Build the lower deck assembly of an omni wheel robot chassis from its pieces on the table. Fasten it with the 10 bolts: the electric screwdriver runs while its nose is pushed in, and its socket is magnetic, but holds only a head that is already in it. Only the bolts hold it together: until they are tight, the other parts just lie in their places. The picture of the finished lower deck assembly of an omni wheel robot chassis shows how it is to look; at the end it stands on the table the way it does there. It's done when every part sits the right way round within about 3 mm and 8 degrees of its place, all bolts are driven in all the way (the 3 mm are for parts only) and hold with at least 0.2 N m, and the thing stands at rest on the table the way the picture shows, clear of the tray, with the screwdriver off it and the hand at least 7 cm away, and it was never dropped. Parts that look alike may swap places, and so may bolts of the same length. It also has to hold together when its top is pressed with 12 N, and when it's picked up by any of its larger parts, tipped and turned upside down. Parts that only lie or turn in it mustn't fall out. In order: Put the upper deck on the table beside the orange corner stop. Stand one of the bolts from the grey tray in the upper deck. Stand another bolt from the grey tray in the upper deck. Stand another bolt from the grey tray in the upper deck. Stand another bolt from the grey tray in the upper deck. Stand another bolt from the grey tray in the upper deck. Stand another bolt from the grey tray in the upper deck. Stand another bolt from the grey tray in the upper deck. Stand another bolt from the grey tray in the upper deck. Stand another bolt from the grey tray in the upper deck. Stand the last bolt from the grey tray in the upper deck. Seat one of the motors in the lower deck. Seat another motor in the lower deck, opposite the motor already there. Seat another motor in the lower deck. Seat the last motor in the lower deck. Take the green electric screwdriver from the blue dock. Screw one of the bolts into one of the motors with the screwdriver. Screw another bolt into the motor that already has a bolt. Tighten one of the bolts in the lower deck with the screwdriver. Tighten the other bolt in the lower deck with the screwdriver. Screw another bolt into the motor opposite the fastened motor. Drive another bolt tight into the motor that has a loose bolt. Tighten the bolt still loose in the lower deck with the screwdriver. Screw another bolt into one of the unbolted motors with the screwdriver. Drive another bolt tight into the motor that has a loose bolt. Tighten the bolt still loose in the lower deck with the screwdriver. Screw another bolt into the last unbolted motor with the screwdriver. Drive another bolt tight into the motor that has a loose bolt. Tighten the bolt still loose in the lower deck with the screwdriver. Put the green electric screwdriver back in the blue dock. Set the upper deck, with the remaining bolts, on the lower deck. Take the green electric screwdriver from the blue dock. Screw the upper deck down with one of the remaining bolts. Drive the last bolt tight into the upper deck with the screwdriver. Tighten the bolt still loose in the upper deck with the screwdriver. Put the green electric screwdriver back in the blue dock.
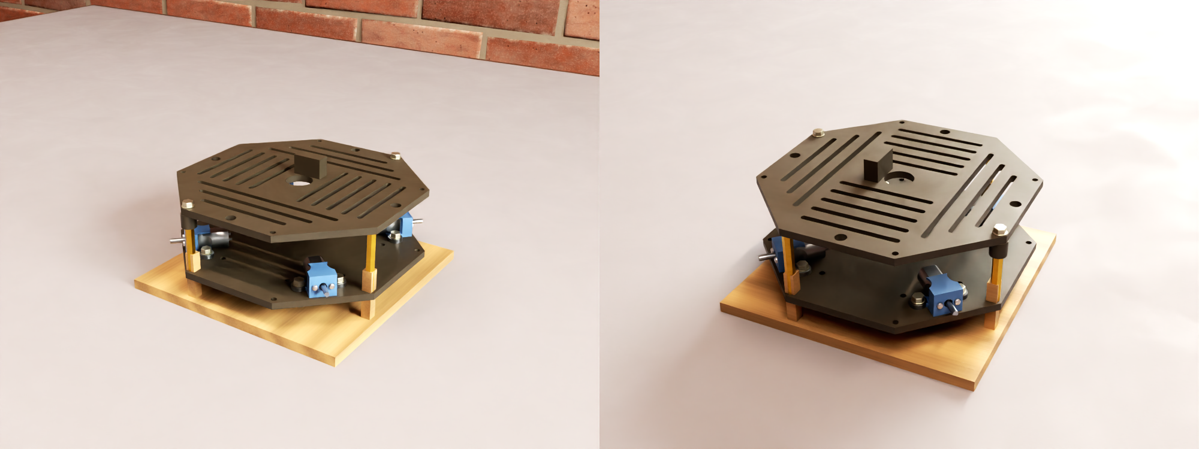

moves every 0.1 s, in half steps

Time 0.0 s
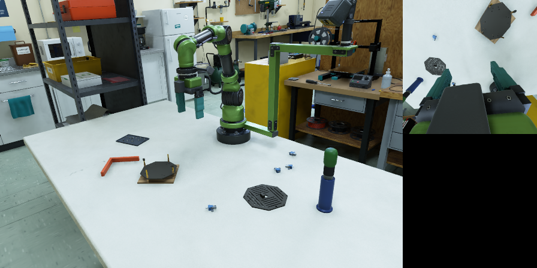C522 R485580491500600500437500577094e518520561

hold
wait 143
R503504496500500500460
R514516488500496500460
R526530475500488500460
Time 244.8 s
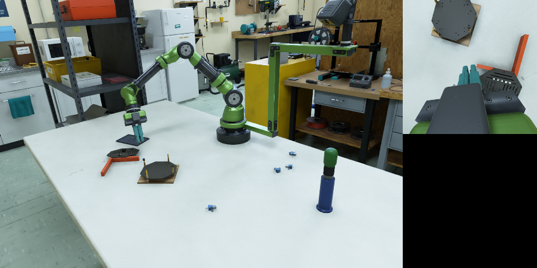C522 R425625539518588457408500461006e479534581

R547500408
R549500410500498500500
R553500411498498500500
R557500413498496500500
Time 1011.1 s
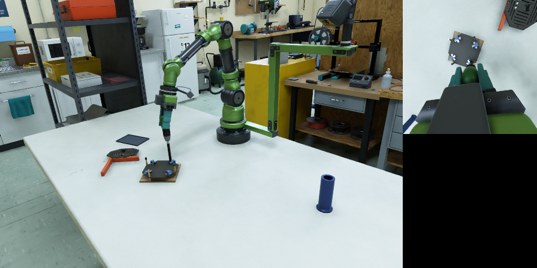C522 R455601520478596483461507592036e520515579

R500508500
R500508500
R500510500
hold
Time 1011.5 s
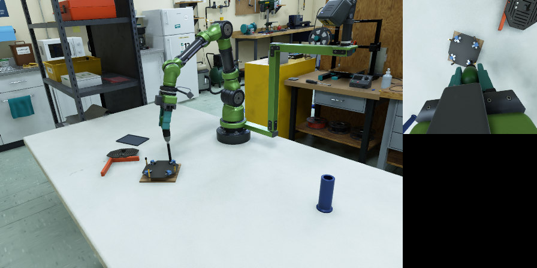C522 R455601520479596484461507592036e519515578

hold
hold
hold
hold
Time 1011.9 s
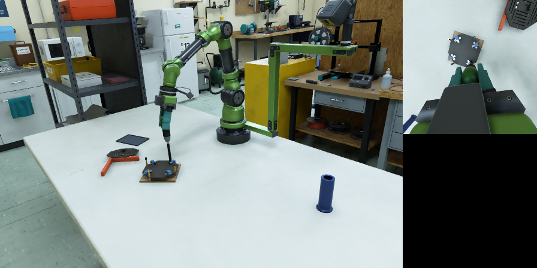C522 R455601520479596484461507592036e519515578

hold
hold
hold
hold
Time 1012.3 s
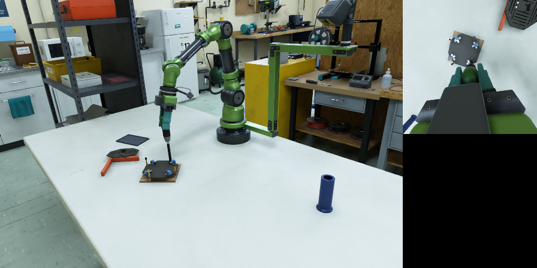C522 R455601520479596484461507592036e519515578

hold
R500508502
R500508502
hold
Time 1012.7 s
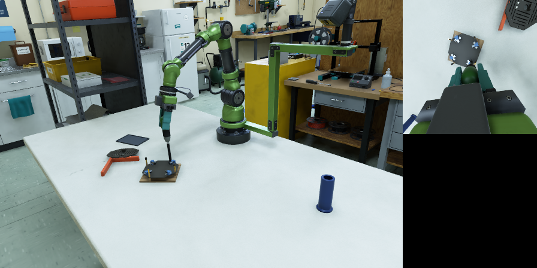C522 R455602520479596483460507592036e519515578

hold
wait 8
R498506502500500498500
R491502507497500494500
R484500510493500489500
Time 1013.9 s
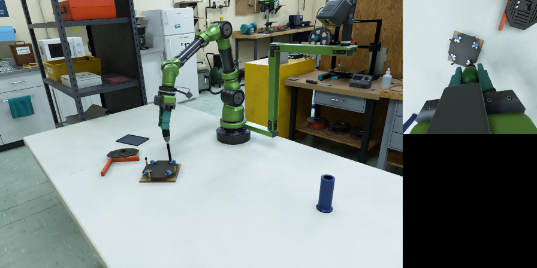C522 R454601520481597482461509591036e519516578

R489500509495500491500
hold
hold
R500502500
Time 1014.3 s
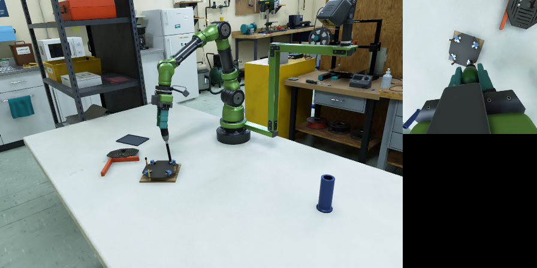C522 R453601521485597480461513591036e517516578

R500504500
R498506502
R498510502
R498510502
hold
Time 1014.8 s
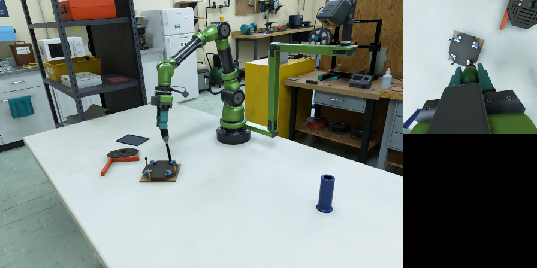C522 R453602521485597480460513591036e517516578

hold
hold
hold
hold
